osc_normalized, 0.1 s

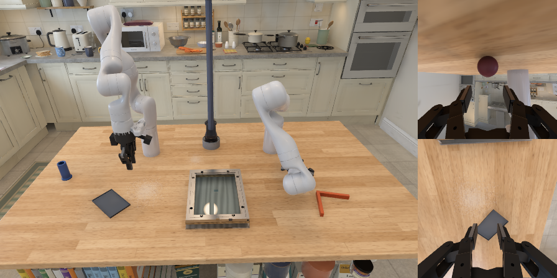R 429 -321 211, 0 0 -100, 100 -4 0, 36. L 307 387 66, -84 31 -44, -35 -94 0, 56. Camera 1246 -21 798, -86 1 -52, 2 100 -2

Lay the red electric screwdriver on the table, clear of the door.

[0.000, 0.000, 0.000, 0.000, 0.000, 0.000, 0.16, 0.044, -0.014, 0.096, 0.000, 0.000, 0.000, -0.32]
